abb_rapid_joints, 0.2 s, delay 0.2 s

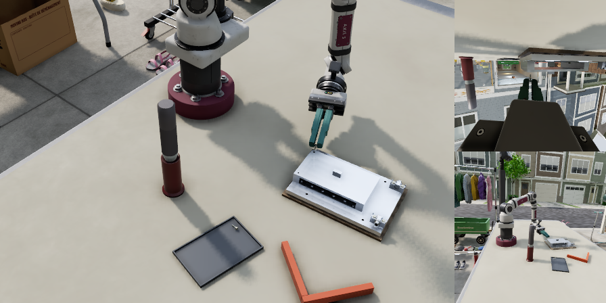R joints -38 65 111 -101 96 -29, 349 -15 67, 35 -92 -19, 94 34 8, 6. Camera 716 -785 821, -45 57 -69, 77 63 1
MoveAbsJ [-38.4,64.8,110.8,-101.2,95.9,-28.7], vmax, fine, tool0;
g_MoveTo 5.5;

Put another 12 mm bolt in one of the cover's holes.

MoveAbsJ [-38.2,64.9,110.8,-101.0,95.4,-28.5], vmax, fine, tool0;
g_MoveTo 0.0;
